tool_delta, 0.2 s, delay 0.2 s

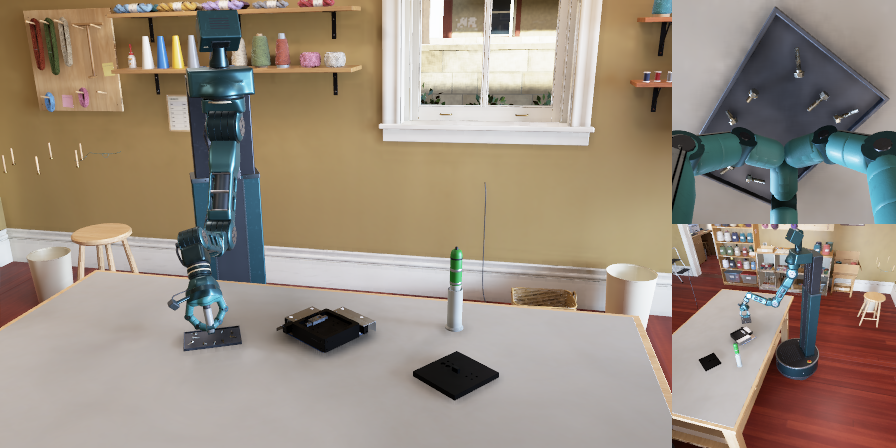R -351 767 1499, 6 100 6, -31 -4 95, 0, tips 0 -9 136, 8 5 137, -6 4 135. Base. Camera 1548, -1 30 95, 100 3 0

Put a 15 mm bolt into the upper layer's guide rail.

R462510499514522487499t500503498i495496496m502499499 B500500500
